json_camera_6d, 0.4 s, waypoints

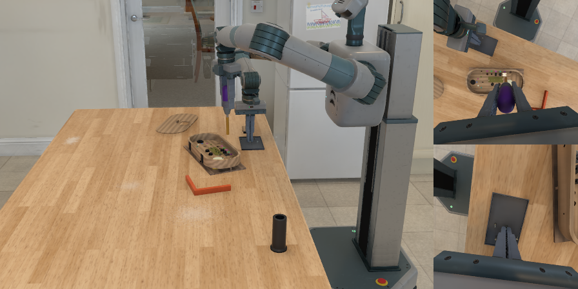R 142 -25 2233, 1 93 38, -100 4 -8, 2. L 42 -152 1962, 4 92 38, 53 30 -79, 34. Base. Camera 1562, -1 -93 -36
{"right": {"position": [0.142, -0.025, 2.233], "rotation": [0.086, 0.374, -0.923, -0.996, 0.040, -0.077], "gripper": 0.002}, "left": {"position": [0.042, -0.152, 1.962], "rotation": [0.848, -0.237, 0.474, 0.528, 0.304, -0.793], "gripper": 0.034}, "base": [0.000, 0.000, 0.000]}

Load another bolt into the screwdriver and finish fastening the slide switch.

{"right": {"position": [0.142, -0.040, 2.227], "rotation": [0.095, 0.355, -0.930, -0.995, 0.045, -0.084], "gripper": 0.003}, "left": {"position": [0.068, -0.166, 1.978], "rotation": [0.834, -0.274, 0.478, 0.551, 0.393, -0.736], "gripper": 0.028}, "base": [0.000, 0.000, 0.000]}
